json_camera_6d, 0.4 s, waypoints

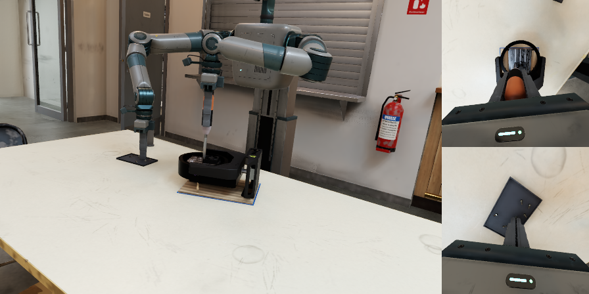R -335 41 1526, -8 96 26, 6 -25 97, 2. L -47 -86 1215, -9 96 27, 8 -26 96, 35. Base. Camera 475, 8 -96 -26
{"right": {"position": [-0.335, 0.041, 1.526], "rotation": [-0.995, -0.092, 0.034, 0.056, -0.254, 0.965], "gripper": 0.002}, "left": {"position": [-0.047, -0.086, 1.215], "rotation": [-0.993, -0.103, 0.051, 0.076, -0.259, 0.963], "gripper": 0.035}, "base": [0.000, 0.000, 0.000]}

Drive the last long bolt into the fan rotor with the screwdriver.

{"right": {"position": [-0.334, 0.041, 1.526], "rotation": [-0.995, -0.092, 0.034, 0.056, -0.253, 0.966], "gripper": 0.000}, "left": {"position": [-0.047, -0.086, 1.215], "rotation": [-0.994, -0.101, 0.052, 0.076, -0.257, 0.963], "gripper": 0.025}, "base": [0.000, 0.000, 0.000]}
